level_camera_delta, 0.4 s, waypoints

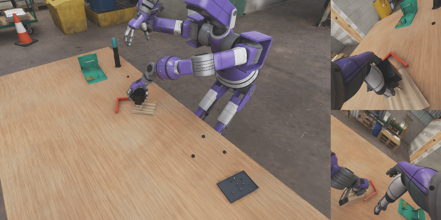R -142 461 1102, 0 100 0, -80 0 -60, 96, tips 15 -12 123, 21 106 124, 4 106 125, -13 107 122. L -156 764 1018, 1 100 0, 99 -1 -14, 77, tips 15 -4 124, 21 -101 126, 4 -93 125, -12 -92 122. Base. Camera 845, 0 65 76, 100 0 0

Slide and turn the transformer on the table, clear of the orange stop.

R500500500 L500499499500499500495t499498500i500497499m500509500r500509500
